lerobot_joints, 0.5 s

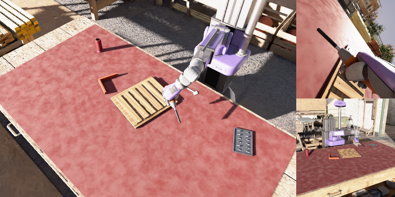R joints -13 103 121 -29 -82 24, 698 65 73, -16 -25 -96, 95 -32 -7, 0, tips 36 65 102, 19 31 74, 5 29 74, -8 25 70, -20 27 71. Torso joints 400. Base. Camera 1391 502 1092, -48 -41 -77, -64 77 0
{"j1.pos": -13.2, "j2.pos": 103.3, "j3.pos": 120.7, "j4.pos": -28.7, "j5.pos": -81.6, "j6.pos": 24.4, "grip.pos": 0, "thumb_x.pos": 35.7, "thumb_y.pos": 65.1, "thumb_z.pos": 102.3, "index_x.pos": 19.0, "index_y.pos": 31.4, "index_z.pos": 74.4, "middle_x.pos": 5.5, "middle_y.pos": 28.7, "middle_z.pos": 73.9, "ring_x.pos": -8.3, "ring_y.pos": 25.4, "ring_z.pos": 70.1, "little_x.pos": -19.5, "little_y.pos": 27.0, "little_z.pos": 70.8, "t1.pos": 400.0, "forward.pos": 0.0, "left.pos": 0.0, "turn_left.pos": 0.0}

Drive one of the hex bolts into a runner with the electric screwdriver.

{"j1.pos": -22.6, "j2.pos": 103.0, "j3.pos": 145.8, "j4.pos": -24.7, "j5.pos": -89.8, "j6.pos": 36.8, "grip.pos": 0, "thumb_x.pos": 33.7, "thumb_y.pos": 69.5, "thumb_z.pos": 99.7, "index_x.pos": 19.2, "index_y.pos": 29.6, "index_z.pos": 51.9, "middle_x.pos": 5.5, "middle_y.pos": 29.0, "middle_z.pos": 72.9, "ring_x.pos": -8.3, "ring_y.pos": 28.4, "ring_z.pos": 53.1, "little_x.pos": -17.5, "little_y.pos": 27.0, "little_z.pos": 49.7, "t1.pos": 400.1, "forward.pos": 0.1, "left.pos": 0.1, "turn_left.pos": 0.0}
